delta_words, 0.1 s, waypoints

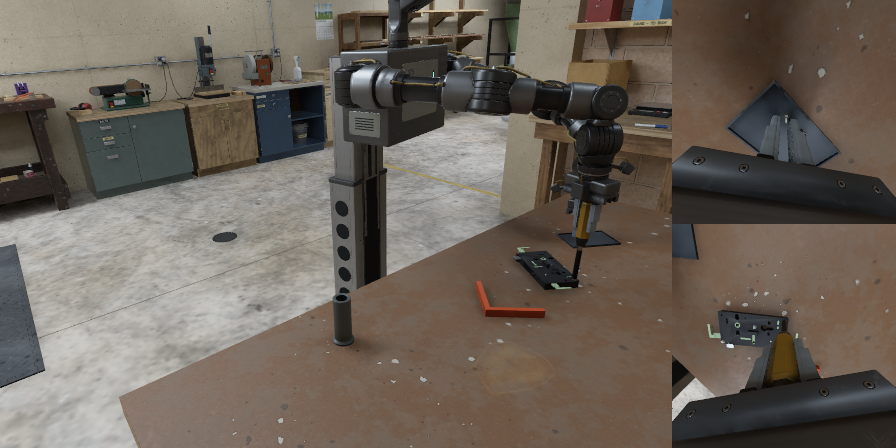R 579 452 999, 2 100 1, 38 0 -92, 28. L 726 605 1279, 0 100 0, 78 0 63, 12. Base. Camera 624, -2 39 92, 100 5 0

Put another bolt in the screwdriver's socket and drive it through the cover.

R right 0 tipaway 0 close 28 L down 4 ccw 1 B500500501
